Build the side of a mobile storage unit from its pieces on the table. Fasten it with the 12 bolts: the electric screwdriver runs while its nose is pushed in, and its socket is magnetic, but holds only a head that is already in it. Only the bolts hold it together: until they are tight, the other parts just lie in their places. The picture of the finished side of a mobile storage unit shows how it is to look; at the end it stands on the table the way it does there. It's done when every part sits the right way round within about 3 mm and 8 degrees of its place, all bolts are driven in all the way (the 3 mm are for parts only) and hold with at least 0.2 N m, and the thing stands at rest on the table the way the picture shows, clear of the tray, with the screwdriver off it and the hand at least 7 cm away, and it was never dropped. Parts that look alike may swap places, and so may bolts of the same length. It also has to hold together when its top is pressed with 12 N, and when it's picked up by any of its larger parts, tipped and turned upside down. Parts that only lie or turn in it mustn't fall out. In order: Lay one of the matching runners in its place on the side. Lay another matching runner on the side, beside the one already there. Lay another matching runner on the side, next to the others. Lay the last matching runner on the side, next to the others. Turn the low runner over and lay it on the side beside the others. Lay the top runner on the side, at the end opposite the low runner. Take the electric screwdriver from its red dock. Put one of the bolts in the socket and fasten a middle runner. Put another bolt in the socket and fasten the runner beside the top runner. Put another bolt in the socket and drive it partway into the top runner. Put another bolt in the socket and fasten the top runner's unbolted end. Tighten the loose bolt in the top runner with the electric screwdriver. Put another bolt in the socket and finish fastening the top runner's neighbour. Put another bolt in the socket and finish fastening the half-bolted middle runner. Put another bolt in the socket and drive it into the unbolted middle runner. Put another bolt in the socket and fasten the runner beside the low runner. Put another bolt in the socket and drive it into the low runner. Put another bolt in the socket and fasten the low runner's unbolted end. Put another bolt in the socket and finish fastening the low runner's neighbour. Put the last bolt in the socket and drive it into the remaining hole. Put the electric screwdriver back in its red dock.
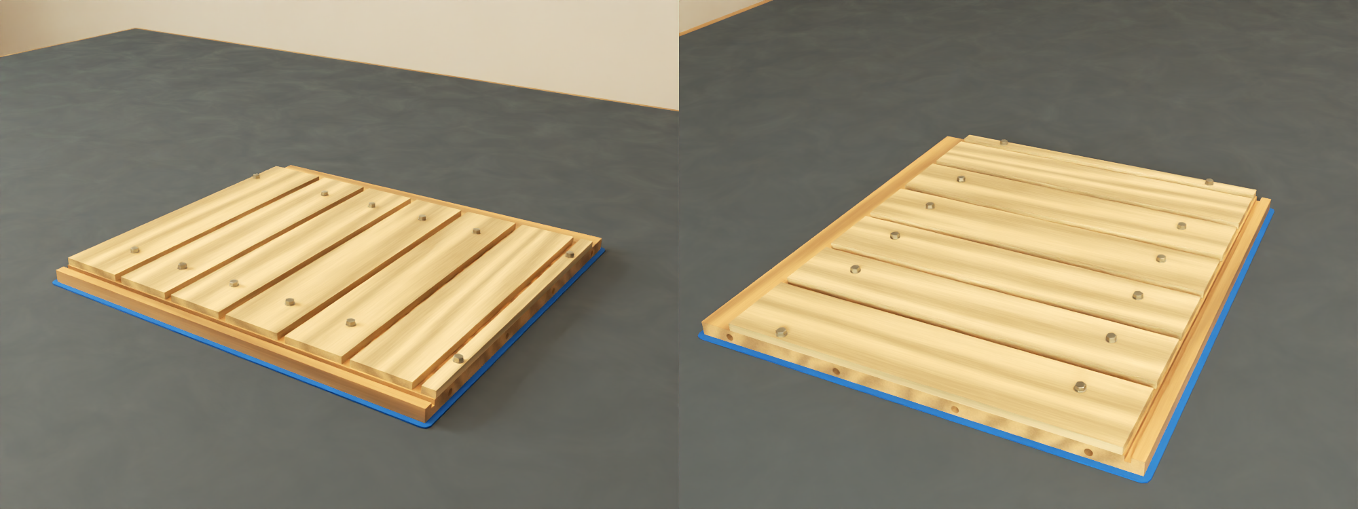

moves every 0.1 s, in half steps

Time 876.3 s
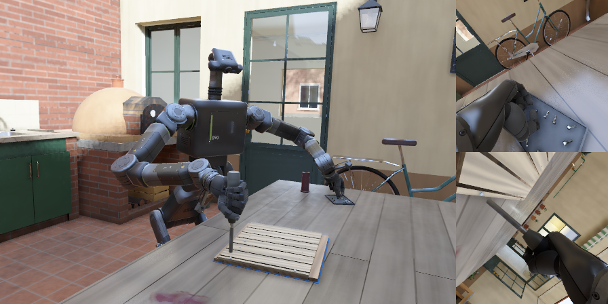C508 R505567457495510401598519497000t535563602i520536570m505535570r491530567l479529565e417561543 L642608649524597493447507416004t518467606i518439608m506456574r490460566l479461559e605542705

hold
Rm500508488
L498498501
hold
Ri501510485
Rl499512483
hold
hold
Rt499503499
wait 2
Rt498504498l498512483 L500498500
L501500497
L500502496
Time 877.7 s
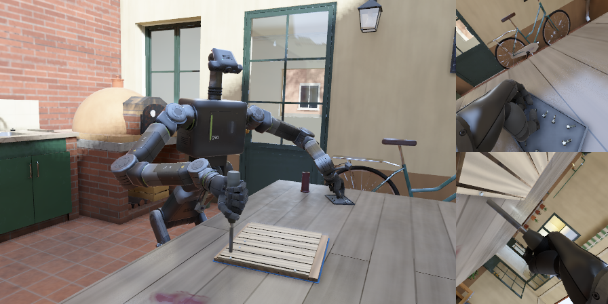C508 R505567457495510401598519497000t535564603i520536570m505535570r491530567l479529565e417561543 L642609649524597493447507416004t518467606i518439608m506456574r490460566l479461559e605543704

Rt498504498 L498504496
Rt498505498m501508488 L497506499
Rt498504498 L498508501
Rt499502499r498512484 L498508501
L499498503
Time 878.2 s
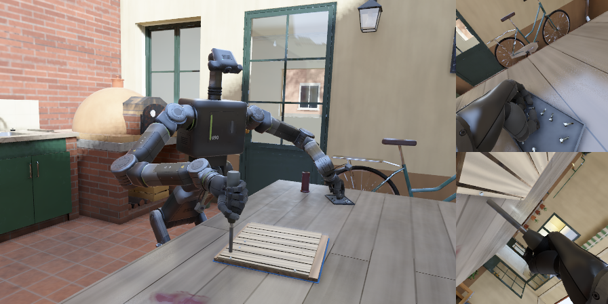C508 R505567457495510401598519497000t535564603i520536570m506535570r491530567l479529565e417561543 L642610648524597493447507416004t518466605i518439608m506456574r490460566l479461559e605544703

hold
Lt499501502
Rt499503498m500508488 Lt500500501
Lt500500501
Rt499504497r499512484
Lt500498500i500503500
Lt499496500i500505500
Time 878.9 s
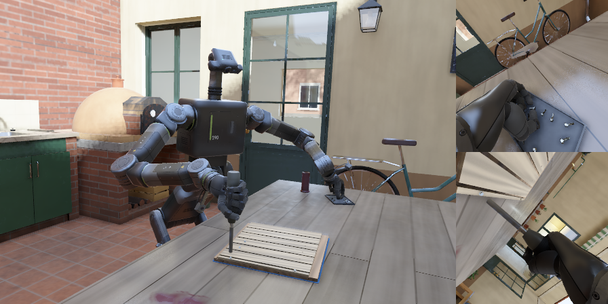C508 R505567457495510401598519497000t535564602i520536570m506535570r491530567l479529565e417561543 L642610648524597493447507416003t518466606i518439608m506456574r490460566l479461559e605544703

Rt498504497m499508488 L499502503499498498500i500505500
Lt500497500i501505500
Rt498505497 Li501505499
Li501505499
L500502500t500501500i500502499
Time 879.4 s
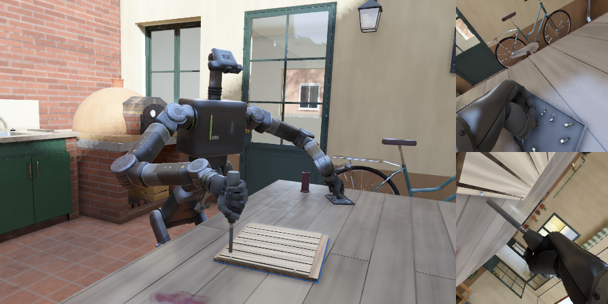C508 R505567457495510401598519497000t535565602i520536570m505535570r491530567l479529565e417561543 L642610648525597493447507415000t518462606i519446608m506456574r490460566l479461559e605544703

Ri502509485 Lt500495497i501506496m500500498r500500498l500499498
Lt501491495i502510494m500500497r500500497l500500497
Rt499503499 Lt501489494i502511493m500500497
Rt499501500m500508488 Lm500500497r500500497l501500498
Lm500500497r500500497l501499498
